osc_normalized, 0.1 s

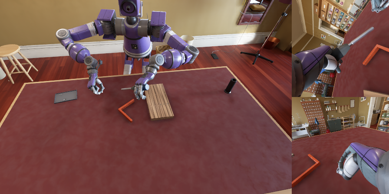R 542 -141 79, 24 60 -76, 95 -32 4, 0, tips 18 41 105, 19 54 107, 7 45 62, -10 43 55. L 633 143 174, 53 14 -83, -63 72 -29, 0, tips 18 -68 114, 21 -74 125, 5 -41 120, -13 -61 121. Base. Camera 1206 211 789, -68 -6 -73, -11 99 2

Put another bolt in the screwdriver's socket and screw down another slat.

[0.014, 0.015, 0.013, 0.024, 0.003, -0.018, 1.00, 0.000, 0.000, 0.000, 0.000, 0.000, 0.000, 0.000, 0.000, 0.000, 0.000, 0.000, 0.000, 0.000, 0.000, 0.000, 0.000, 0.000, 0.000, 1.00, 0.000, 0.000, 0.000, 0.000, 0.000, 0.000, -0.001, -0.010, 0.004, 0.000, 0.000, 0.000, 0.000, 0.000, 0.000]
